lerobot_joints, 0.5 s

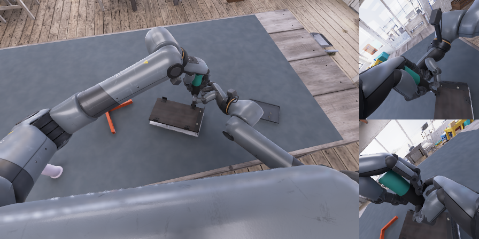R joints -14 41 -30 120 16 -19 98, 491 -111 159, 27 90 -34, 92 -34 -20, 13, tips 17 27 107, 26 67 109, 6 45 63, -14 43 56. L joints 46 24 -54 106 55 -67 -1, 489 -115 204, -1 -2 -100, -26 97 -2, 25, tips 17 -26 123, 25 -67 124, 6 -68 124, -14 -61 121. Torso joints 716. Base. Camera 111 -8 691, 45 -6 -89, -12 -99 0
{"right_j1.pos": -13.6, "right_j2.pos": 41.0, "right_j3.pos": -30.4, "right_j4.pos": 120.4, "right_j5.pos": 16.2, "right_j6.pos": -18.9, "right_j7.pos": 98.1, "right_grip.pos": 13, "right_thumb_x.pos": 16.8, "right_thumb_y.pos": 26.7, "right_thumb_z.pos": 107.3, "right_index_x.pos": 25.8, "right_index_y.pos": 67.3, "right_index_z.pos": 109.1, "right_middle_x.pos": 5.6, "right_middle_y.pos": 44.7, "right_middle_z.pos": 63.3, "right_ring_x.pos": -13.6, "right_ring_y.pos": 42.8, "right_ring_z.pos": 56.2, "left_j1.pos": 45.6, "left_j2.pos": 24.4, "left_j3.pos": -54.2, "left_j4.pos": 105.6, "left_j5.pos": 54.7, "left_j6.pos": -67.2, "left_j7.pos": -1.3, "left_grip.pos": 26, "left_thumb_x.pos": 17.4, "left_thumb_y.pos": -26.4, "left_thumb_z.pos": 123.4, "left_index_x.pos": 25.4, "left_index_y.pos": -67.4, "left_index_z.pos": 124.5, "left_middle_x.pos": 5.6, "left_middle_y.pos": -68.0, "left_middle_z.pos": 123.9, "left_ring_x.pos": -13.9, "left_ring_y.pos": -61.4, "left_ring_z.pos": 121.3, "t1.pos": 716.0, "forward.pos": 0.0, "left.pos": 0.0, "turn_left.pos": 0.0}

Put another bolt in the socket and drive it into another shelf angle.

{"right_j1.pos": -13.4, "right_j2.pos": 41.0, "right_j3.pos": -30.5, "right_j4.pos": 120.3, "right_j5.pos": 16.4, "right_j6.pos": -19.0, "right_j7.pos": 98.1, "right_grip.pos": 17, "right_thumb_x.pos": 16.9, "right_thumb_y.pos": 24.0, "right_thumb_z.pos": 107.4, "right_index_x.pos": 25.8, "right_index_y.pos": 68.5, "right_index_z.pos": 109.1, "right_middle_x.pos": 5.6, "right_middle_y.pos": 44.7, "right_middle_z.pos": 63.2, "right_ring_x.pos": -13.4, "right_ring_y.pos": 42.4, "right_ring_z.pos": 56.3, "left_j1.pos": 45.3, "left_j2.pos": 24.3, "left_j3.pos": -54.7, "left_j4.pos": 104.6, "left_j5.pos": 54.9, "left_j6.pos": -66.8, "left_j7.pos": -2.1, "left_grip.pos": 10, "left_thumb_x.pos": 20.9, "left_thumb_y.pos": -65.4, "left_thumb_z.pos": 106.4, "left_index_x.pos": 23.4, "left_index_y.pos": -42.9, "left_index_z.pos": 115.0, "left_middle_x.pos": 4.6, "left_middle_y.pos": -54.2, "left_middle_z.pos": 118.9, "left_ring_x.pos": -13.9, "left_ring_y.pos": -61.3, "left_ring_z.pos": 121.3, "t1.pos": 715.5, "forward.pos": 0.0, "left.pos": -0.1, "turn_left.pos": 0.0}
